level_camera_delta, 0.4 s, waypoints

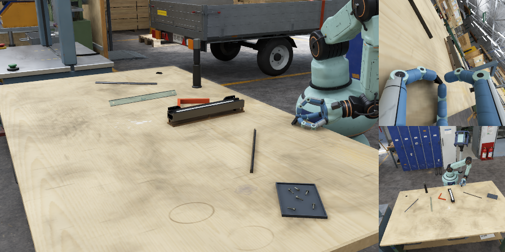R 369 457 1347, -98 17 5, -4 -49 87, 20, tips 0 -20 133, 12 7 131, -16 10 133. Base. Camera 489, 0 34 94, 100 1 0

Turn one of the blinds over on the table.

R500500500500500500498t500501500i500500500m500499500
